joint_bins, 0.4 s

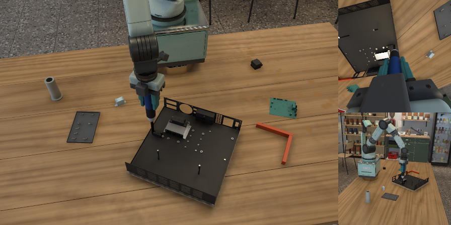R joints 33 34 22 116 -22 34 36, 412 -144 190, -1 0 -100, -53 -85 0, 32. Camera 1050 -164 892, -64 8 -76, 15 99 -2

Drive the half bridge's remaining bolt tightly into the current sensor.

129 126 129 128 129 130 127 61
